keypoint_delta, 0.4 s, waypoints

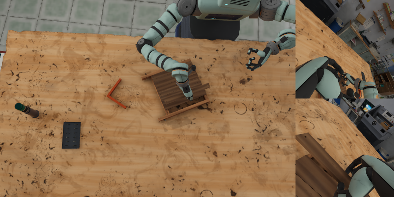R 221 1360 376, 7 99 11, 36 8 -93, 12, tips 14 22 90, 15 55 91, 6 38 53. L 456 1107 473, -100 0 5, 4 -50 87, 25, tips 13 -13 91, 13 -65 92, 5 -36 62. Base. Camera 1466, 1 97 25, 100 -1 0

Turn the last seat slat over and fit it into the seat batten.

R500504501497502484489500507t501510495i502488494m500500500 L500500500t499500500i500500500m500499500
